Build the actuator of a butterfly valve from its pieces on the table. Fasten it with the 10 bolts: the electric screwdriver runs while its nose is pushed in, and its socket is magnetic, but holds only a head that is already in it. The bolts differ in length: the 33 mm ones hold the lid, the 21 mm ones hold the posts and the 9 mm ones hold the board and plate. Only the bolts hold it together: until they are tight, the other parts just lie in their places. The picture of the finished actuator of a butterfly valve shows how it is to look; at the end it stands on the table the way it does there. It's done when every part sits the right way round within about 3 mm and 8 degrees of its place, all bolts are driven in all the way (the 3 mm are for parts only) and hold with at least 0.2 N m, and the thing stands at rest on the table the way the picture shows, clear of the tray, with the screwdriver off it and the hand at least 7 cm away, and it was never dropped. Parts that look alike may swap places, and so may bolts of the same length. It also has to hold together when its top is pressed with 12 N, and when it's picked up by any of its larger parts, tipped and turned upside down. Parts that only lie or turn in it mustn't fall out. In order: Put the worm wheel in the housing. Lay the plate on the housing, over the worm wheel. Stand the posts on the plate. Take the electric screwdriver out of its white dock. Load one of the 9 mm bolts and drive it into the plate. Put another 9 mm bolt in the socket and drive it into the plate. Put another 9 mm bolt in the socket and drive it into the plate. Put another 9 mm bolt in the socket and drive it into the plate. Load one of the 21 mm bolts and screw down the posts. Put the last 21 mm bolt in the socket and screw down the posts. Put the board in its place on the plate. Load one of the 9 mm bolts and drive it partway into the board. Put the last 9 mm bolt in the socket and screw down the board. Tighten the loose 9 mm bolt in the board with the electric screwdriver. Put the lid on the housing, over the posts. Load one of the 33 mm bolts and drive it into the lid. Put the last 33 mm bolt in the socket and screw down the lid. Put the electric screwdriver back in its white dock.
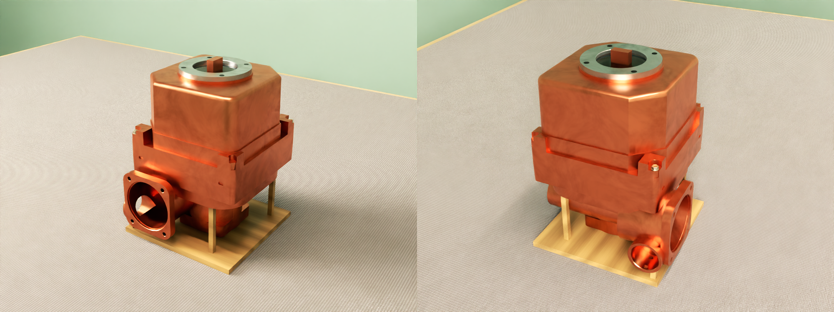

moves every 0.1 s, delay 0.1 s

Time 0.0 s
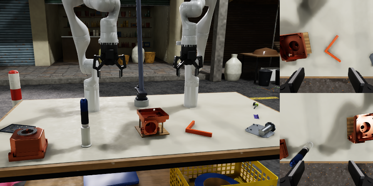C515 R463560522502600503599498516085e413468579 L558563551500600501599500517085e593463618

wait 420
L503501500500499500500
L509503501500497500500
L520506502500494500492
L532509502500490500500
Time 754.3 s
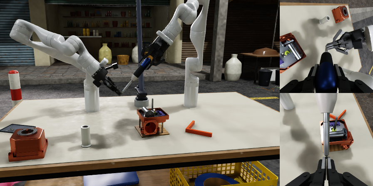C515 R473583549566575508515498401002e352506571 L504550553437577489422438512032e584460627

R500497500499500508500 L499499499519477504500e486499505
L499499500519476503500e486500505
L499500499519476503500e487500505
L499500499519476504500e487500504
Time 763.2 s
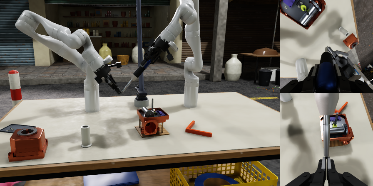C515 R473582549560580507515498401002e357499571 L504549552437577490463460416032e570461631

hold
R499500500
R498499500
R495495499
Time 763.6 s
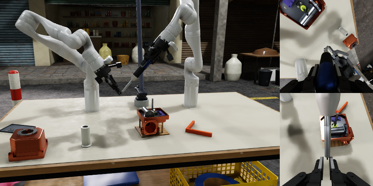C515 R473582549560580507515498401012e357499571 L504550552437577490464459416032e570460631

R490490498
R481484496500501500500 L500499500500500500500
R475481496502503501500
R473489497506509503500 L501498501500500498500
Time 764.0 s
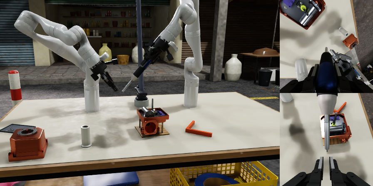C515 R467577548560580507513498401012e353499576 L504550552437577490464459416032e570460631

R473501499510514505500 L504497501501500496500
R471510499513519506500 L507494501502500492500
R468512499514523506500 L512493501502500487500e491501502
R467513500514524507500 L515492502503501482500
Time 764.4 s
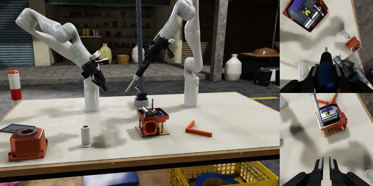C515 R454578547556583505485516402012e351494588 L507548552447584492459466415032e569461632

R467513499514524507503e504486521 L519491503504500478500
R468513499514524507500 L522489503504500476500
R467513499513524507500 L522489503504500474500
R467513500512524507496 L521491502504500476500e468511488
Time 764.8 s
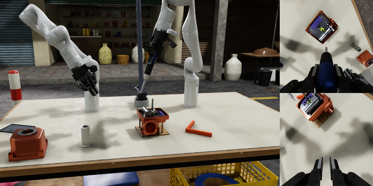C515 R442583546550587504455530416015e352490595 L514544553474596496451483414032e563462631

R467514499512525507495 L517498503504500479500
R467514499512525507500 L513514502503500486500
R466513498511525507500 L507530501501500493500
R466512499510525507500 L503538500501500497500
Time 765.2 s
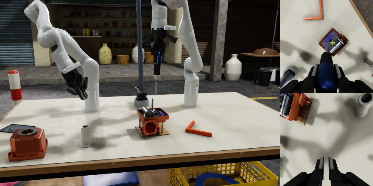C515 R426590544542591503422537449010e358483602 L520549554500600500449500414032e551466626

R467511500510526506500e510490508 L500534500
R466512500510526506500 L500526500
R465513499509526507500 L501517500
R467513498509526507500 L500507500
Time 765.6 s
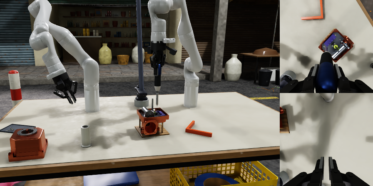C515 R413595544536593502408535483010e361480604 L520560554501600500449501414032e549467625

R468513498509526507500
R468512499508526506500e507496497
R468511499507526506500
R466510499507527506500
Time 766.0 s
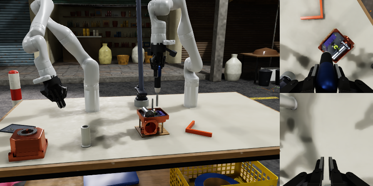C515 R399601543528596502407527524010e365477603 L520561554501600500449501414032e549467625

R467510499507527506500
R466512500507527506500
R467512500506527506500
R467512500505527506500e502500494
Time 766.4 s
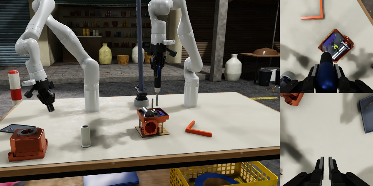C515 R382607542521598502426514566010e367476600 L520561554501600500449500414032e549467625

R468512500505527506500
R468513499505527506500
R468512499505527506500
R468512499504527506500
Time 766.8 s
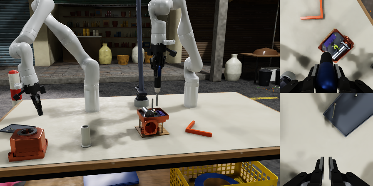C515 R367612542514599503457503590010e368477596 L520561554501600500449500414032e549467625

R467511498503528506500e499504491
R468511499503528506500
R468512499502527505500
R468512499502527505500
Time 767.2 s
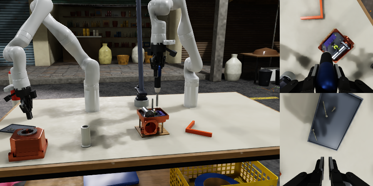C515 R353617542508600503497497600010e367479592 L520561554501600500449500414032e549467625

R467512499502528505500
R468511498501527505500
R469512499500526505500
R474509498500521504500
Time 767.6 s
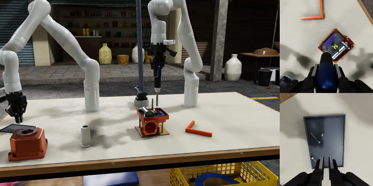C515 R340622543503600503532496594010e366482588 L520561554501600500449500414032e549467625

R480507499500517503500
R486505500500512502500
R492503500500507502500
R496502500
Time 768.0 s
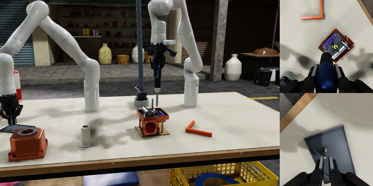C515 R332624543500600503554498584010e365484583 L520561554501600500449500414032e549467625

hold
hold
R500499500500500500500
hold
hold
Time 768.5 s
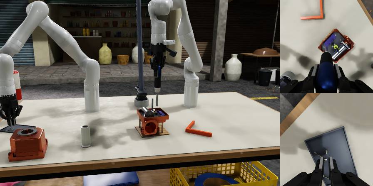C515 R332625543499600503554498584010e365484583 L520561554501600500449501414032e549467625

hold
hold
hold
hold
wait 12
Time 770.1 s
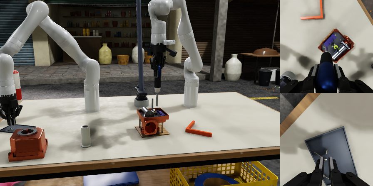C515 R332624543499600503554498584010e365484583 L520561554501600500449501414032e549467625

hold
hold
hold
hold
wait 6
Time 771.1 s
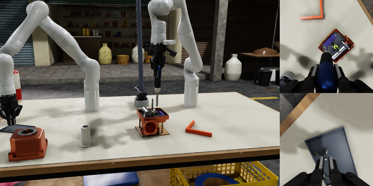C515 R332624543499600503554498584010e365484583 L520561554501600500449501414032e549467625

hold
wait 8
L500501499
L500503498
L500505497
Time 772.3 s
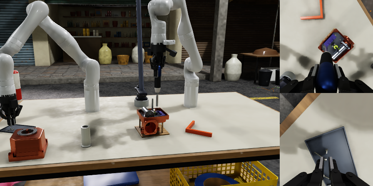C515 R332624543499600503554498584010e365484583 L520562554501600500449500414032e549467625

L500504498
L500504500
L500505500
L500505500
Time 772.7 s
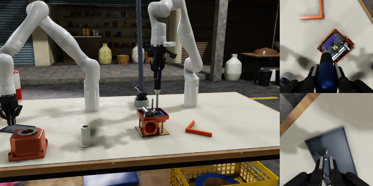C515 R332624543499600503554498584010e365484583 L521564553501600500449501414032e548468624

L500505500
L500504500
L500505500
hold
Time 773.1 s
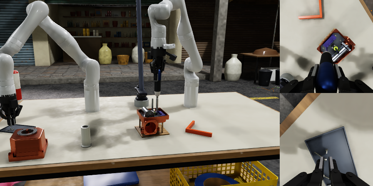C515 R332624543499600503554498584010e365484583 L520566553501600500449501414032e548468624

L500501500
L500499500
hold
hold
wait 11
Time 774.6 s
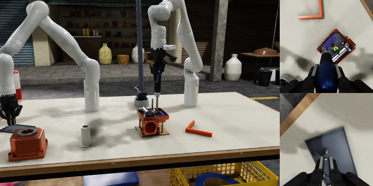C515 R332624543499600503554498584010e365484583 L520567553501600500449501414032e548468624

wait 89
R499501501500500500505
R496505503500501500500
R494509505
R496513504500501500497
R499512500
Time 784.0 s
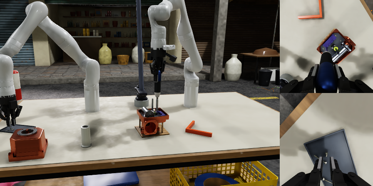C515 R330627544499600503555498583015e363486583 L520567553501600500449501414032e548468624

R503508498
R504503497
R507503497
R507501497
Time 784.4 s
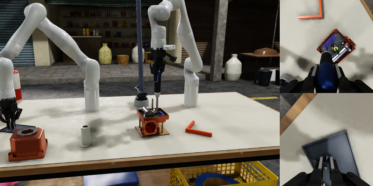C515 R330629543499600502555499583011e363487581 L520567553501600500449501414032e548468624

R507497498
R504493499
R501488498
R499488499
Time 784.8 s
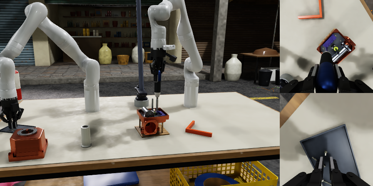C515 R333627543499600503555498583011e365485581 L520567553501600500449501414032e548468624

R500494500
hold
hold
hold
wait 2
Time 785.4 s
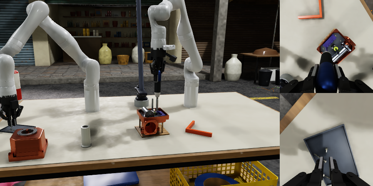C515 R333625543499600503555498583011e366484582 L520567553501600500449500414032e548468624

L500500500
L500502500
L500504500
L500506500
L500506500
hold
L501505500
